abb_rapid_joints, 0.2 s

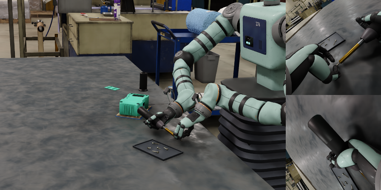R joints 57 15 -84 79 -2 -66 -84, 545 78 52, 83 52 19, 31 -15 -94, 0, tips 13 45 99, 20 43 105, 4 30 101. L joints 23 39 -47 117 27 -97 126, 441 165 9, 17 -22 -96, -86 -51 -4, 4, tips 15 -27 90, 15 -52 92, 5 -37 62. Torso joints 246. Base. Camera 919 1482 566, -24 -93 -27, -97 24 3
T_ROB_R: MoveAbsJ [57.1,15.3,-84.1,79.2,-1.9,-65.7,-84.2], vmax, fine, tool0;
T_ROB_R: g_MoveTo 0.0;
T_ROB_R: Set_thumb [13.4,45.2,99.4];
T_ROB_R: Set_index [20.1,43.4,104.9];
T_ROB_R: Set_middle [3.6,29.6,100.5];
T_ROB_L: MoveAbsJ [22.9,38.7,-46.9,116.7,27.4,-97.4,126.1], vmax, fine, tool0;
T_ROB_L: g_MoveTo 4.4;
T_ROB_L: Set_thumb [14.6,-27.3,90.1];
T_ROB_L: Set_index [15.2,-52.1,91.7];
T_ROB_L: Set_middle [5.4,-36.6,61.7];
Set_torso [246.3];
Set_base [0.0,0.0,0.0];

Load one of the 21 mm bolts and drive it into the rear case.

T_ROB_R: MoveAbsJ [57.4,16.5,-83.8,80.4,-1.0,-65.7,-84.8], vmax, fine, tool0;
T_ROB_R: Set_thumb [14.0,43.2,100.9];
T_ROB_R: Set_index [18.4,38.2,103.4];
T_ROB_R: Set_middle [5.0,33.0,102.9];
T_ROB_L: MoveAbsJ [22.8,38.8,-46.9,116.9,27.5,-97.6,126.1], vmax, fine, tool0;
T_ROB_L: g_MoveTo 4.8;
T_ROB_L: Set_thumb [14.7,-27.6,90.0];
T_ROB_L: Set_index [15.2,-51.9,91.8];
T_ROB_L: Set_middle [5.4,-36.7,61.6];
Set_base [0.0,0.1,0.0];
